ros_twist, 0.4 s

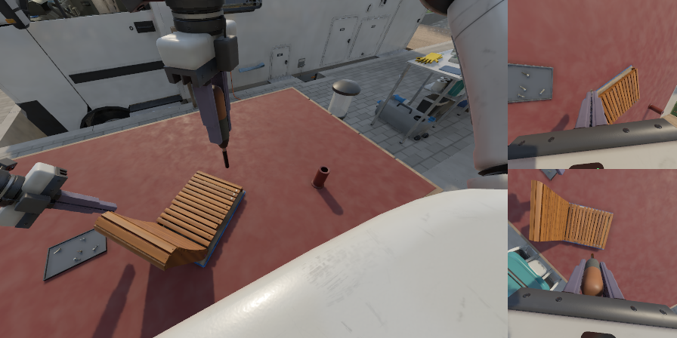R 428 -91 329, -1 0 -100, 71 -70 0, 33. L 510 237 113, 0 -51 -86, 40 -79 47, 2. Base. Head -25 50. Camera 140 -33 547, 58 -27 -77, -42 -91 0

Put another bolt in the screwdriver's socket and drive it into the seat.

right_twist: {linear: {x: -0.014, y: 0.001, z: 0.118}, angular: {x: 0.00, y: -0.01, z: -0.37}}
right_gripper: {position: 0.000}
left_twist: {linear: {x: -0.022, y: -0.201, z: 0.082}, angular: {x: -0.38, y: -0.74, z: -0.89}}
left_gripper: {position: 0.000}
cmd_vel: {linear: {x: 0.000, y: 0.000}, angular: {z: 0.000}}
head: {pan: 0.00, tilt: 0.00}
